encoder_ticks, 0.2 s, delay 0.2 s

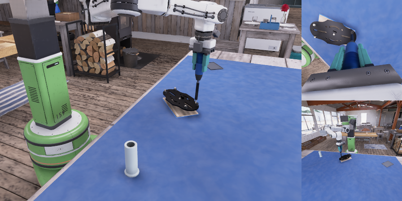R joints 43 103 -100 95 -78 79 -26, 807 43 224, -1 0 -100, 97 -25 -1, 34. Torso joints 386. Base. Camera 1021 -912 557, -37 81 -46, 91 42 0
2542,3217,910,3132,1164,2945,1750,34,386,0,0,2048

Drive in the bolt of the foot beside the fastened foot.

2533,3217,909,3128,1165,2945,1755,0,386,0,0,2048
